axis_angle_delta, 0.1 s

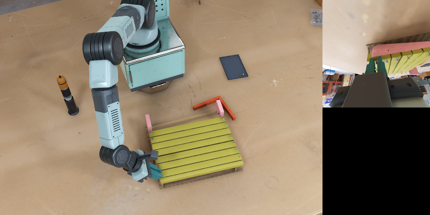R 514 -147 75, 7 56 -83, -99 13 0, 11. Camera 1105 -281 1219, -60 17 -78, 33 94 -5

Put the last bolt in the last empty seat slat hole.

position: 0.0 0.0 0.0
